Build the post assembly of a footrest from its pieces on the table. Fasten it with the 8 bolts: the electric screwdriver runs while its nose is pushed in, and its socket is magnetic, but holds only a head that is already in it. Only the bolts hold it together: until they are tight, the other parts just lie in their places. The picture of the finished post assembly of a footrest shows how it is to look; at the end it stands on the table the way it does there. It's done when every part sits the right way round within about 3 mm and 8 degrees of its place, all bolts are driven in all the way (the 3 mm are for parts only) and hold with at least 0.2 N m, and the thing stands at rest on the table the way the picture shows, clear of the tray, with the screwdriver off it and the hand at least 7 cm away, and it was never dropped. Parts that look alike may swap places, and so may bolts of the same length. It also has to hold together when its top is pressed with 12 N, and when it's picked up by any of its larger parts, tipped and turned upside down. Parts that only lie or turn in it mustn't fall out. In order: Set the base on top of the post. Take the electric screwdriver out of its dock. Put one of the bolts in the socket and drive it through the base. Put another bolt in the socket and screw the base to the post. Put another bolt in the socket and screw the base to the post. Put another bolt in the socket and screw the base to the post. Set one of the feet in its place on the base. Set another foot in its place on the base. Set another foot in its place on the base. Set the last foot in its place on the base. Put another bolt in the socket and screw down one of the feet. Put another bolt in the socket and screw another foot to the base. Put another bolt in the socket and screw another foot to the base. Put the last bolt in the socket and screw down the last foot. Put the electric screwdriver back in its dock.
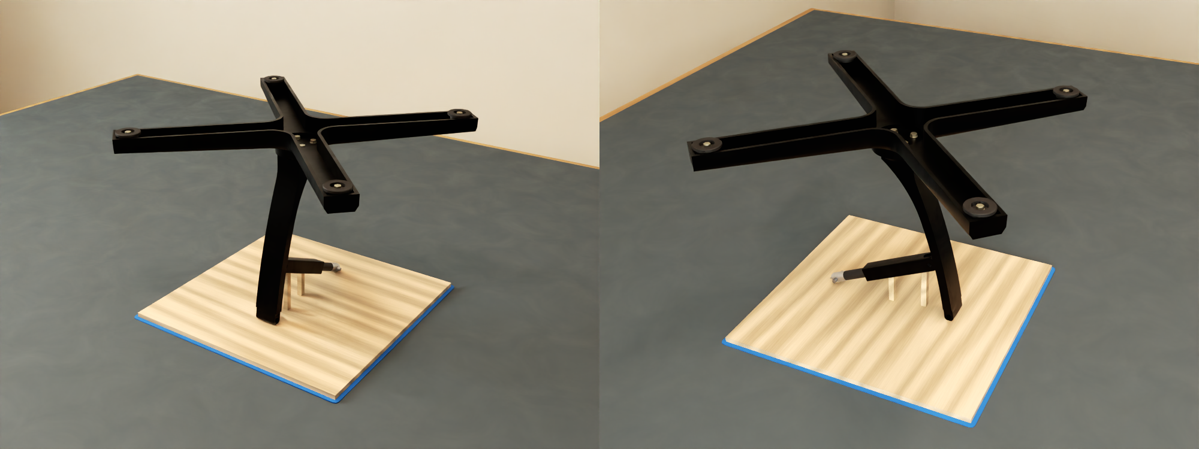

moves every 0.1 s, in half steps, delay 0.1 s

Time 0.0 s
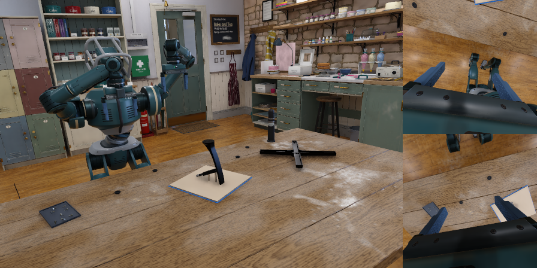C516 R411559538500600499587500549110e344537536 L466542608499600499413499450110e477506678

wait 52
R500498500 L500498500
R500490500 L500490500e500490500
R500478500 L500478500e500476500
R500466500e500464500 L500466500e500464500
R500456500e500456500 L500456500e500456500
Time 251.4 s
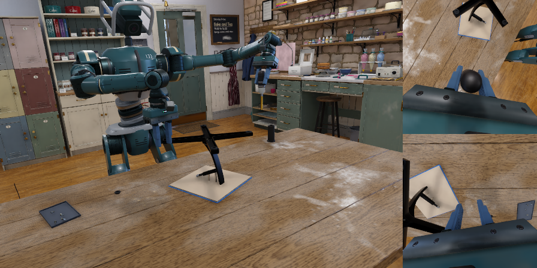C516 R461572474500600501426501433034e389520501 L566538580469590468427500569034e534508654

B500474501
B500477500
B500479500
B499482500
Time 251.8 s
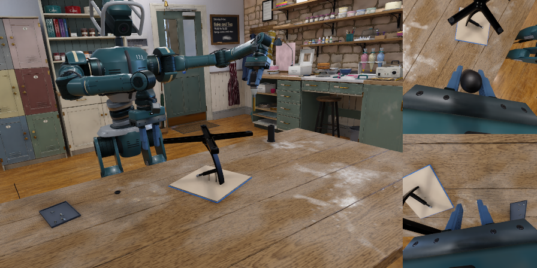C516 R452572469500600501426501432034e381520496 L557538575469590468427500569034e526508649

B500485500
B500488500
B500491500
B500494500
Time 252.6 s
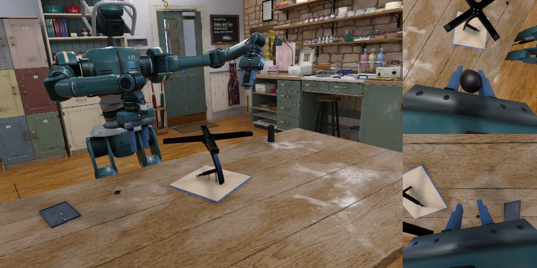C516 R446572465500600501426501432034e376520493 L551538571469590468427500569034e520508646

hold
hold
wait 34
R499498502500500500504
R494486505
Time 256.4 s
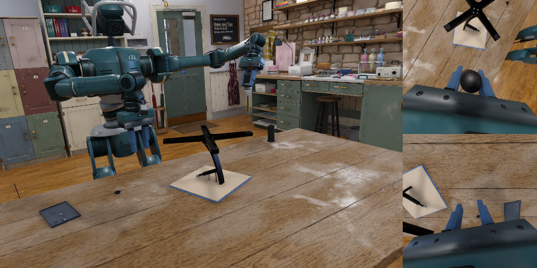C516 R446572465500600501426501432034e376520493 L551538571469590468427500569034e520508646

R487474513
R473470525
R461480539
R455514544
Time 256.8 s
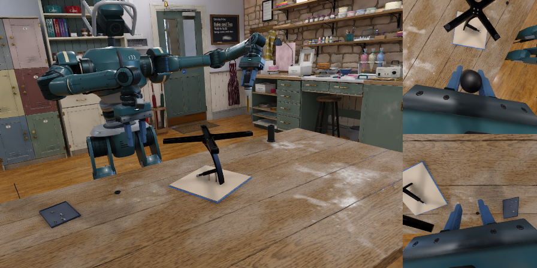C516 R441566470500600501426500432038e368519490 L551538571469590468427500569034e520508646

R454550546
R453574548
R452580549
R453582548
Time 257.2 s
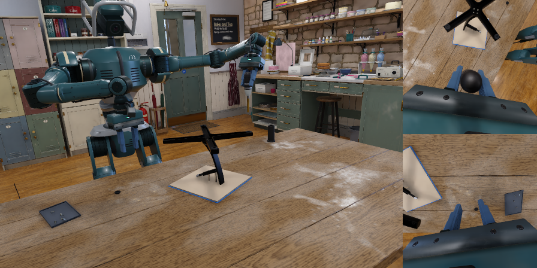C516 R431579480500600501426500432038e356526489 L551538571469590468427500569034e520508646

R453582548
R453582548
R453582548
R453582548
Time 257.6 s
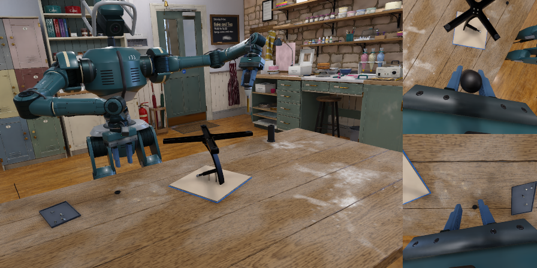C516 R421597490500600501426500432038e346535491 L551538571469590468427500569034e520508646

R453582548
R454582546
R458580544
R465572537
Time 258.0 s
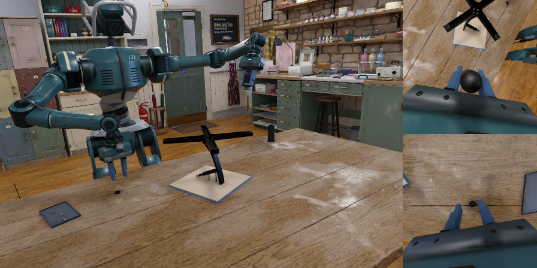C516 R412614500500600501426500432038e338543495 L551538571469590468427500569034e520508646

R474560528
R484542516
R494524505
R499512502
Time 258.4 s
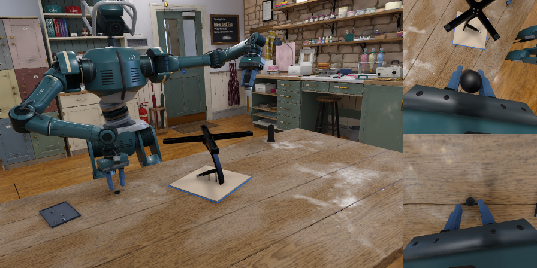C516 R408623504500600501426500432038e336546497 L551538571469590468427500569034e520508646

R499508502
hold
R500502500
hold
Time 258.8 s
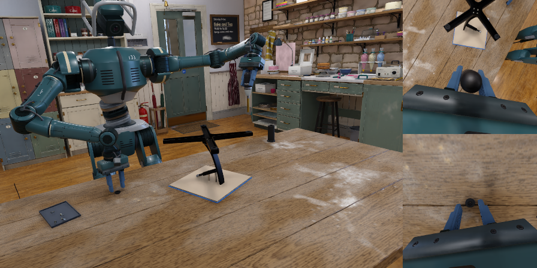C516 R408625504500600501426500432038e336547497 L551538571469590468427500569034e520508646

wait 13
R500504500
R498508499
R498510499
R500510500
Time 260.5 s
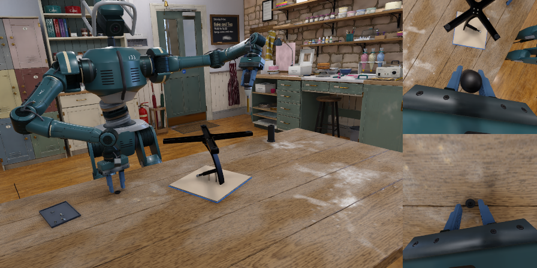C516 R408626504500600501426501432038e336547498 L551538571469590468427500569034e520508646

R500508500
R498508499
R498506499
hold
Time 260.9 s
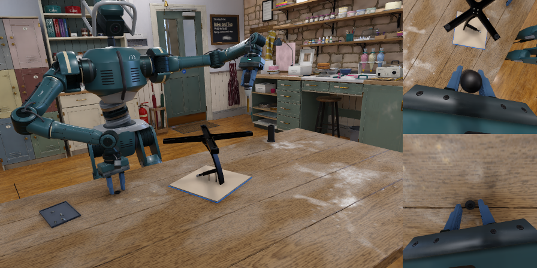C516 R408627504500600501426500432038e336548498 L551538571469590468427500569034e520508646

R500502500
R500502500500500500472
hold
hold
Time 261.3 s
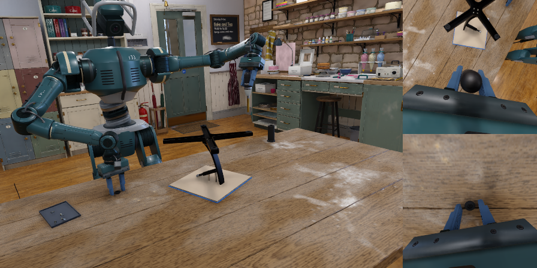C516 R408628504500600501426500432030e336548498 L551538571469590468427500569034e520508646

R500500500
hold
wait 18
R502496501
R502488501
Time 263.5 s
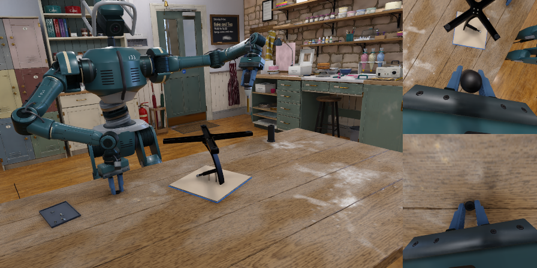C516 R408628504500600501426500432023e337548498 L551538571469590468427500569034e520508646

R512468501
R522448503
R533430505
R540416506
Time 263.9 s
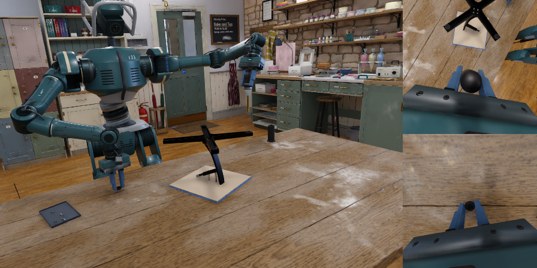C516 R411620504500600501426501432023e339545496 L551538571469590468427500569034e520508646

R542410507
R542408507e538464480
R543408508
R546410510
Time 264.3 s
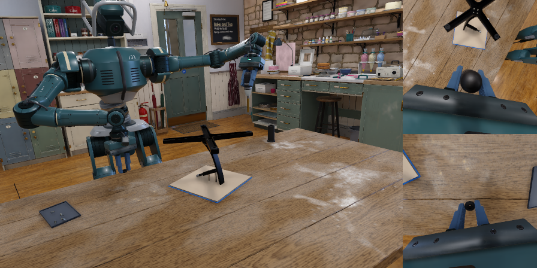C516 R420601505500600501426501432023e346538492 L551538571469590468427500569034e520508646

R551416511
R558418508
R562422509
R565426511
